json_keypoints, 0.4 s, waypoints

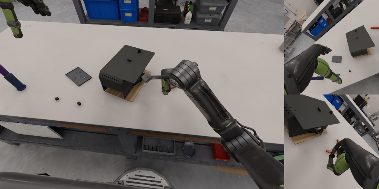R 476 -47 145, 3 0 -100, 99 14 3, 5, tips 18 32 107, 18 59 108, 6 45 63, -10 43 56, -22 42 51. L 417 324 440, 0 0 -100, -100 0 0, 96, tips 15 12 123, 21 -106 124, 4 -106 125, -13 -107 122, -28 -104 102. Base. Head 6 53. Camera 96 10 595, 60 6 -80, 11 -99 0
{"right": {"points": [472.8, -47.5, 264.9, 464.2, -49.0, 144.6, 488.7, -45.4, 145.4], "thumb": [17.6, 32.4, 106.5], "index": [18.4, 59.2, 108.4], "middle": [6.4, 45.2, 62.7], "ring": [-10.2, 43.2, 56.1], "little": [-21.8, 41.9, 51.0]}, "left": {"points": [416.5, 323.8, 559.7, 358.6, 323.8, 439.6, 474.6, 323.6, 439.7], "thumb": [15.1, 12.0, 123.1], "index": [21.1, -105.6, 124.2], "middle": [3.9, -106.2, 125.3], "ring": [-12.6, -106.9, 121.5], "little": [-28.1, -104.4, 102.2]}, "base": [0.0, 0.0, 0.000], "head": [0.107, 0.922]}

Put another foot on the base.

{"right": {"points": [506.0, 102.6, 293.9, 501.3, 99.6, 173.6, 519.2, 108.6, 174.4], "thumb": [17.2, 35.3, 104.5], "index": [19.3, 53.5, 105.9], "middle": [6.5, 44.4, 63.2], "ring": [-10.3, 43.5, 55.8], "little": [-21.1, 41.1, 50.9]}, "left": {"points": [416.3, 323.7, 559.7, 358.4, 323.7, 439.7, 474.4, 323.4, 439.8]}}
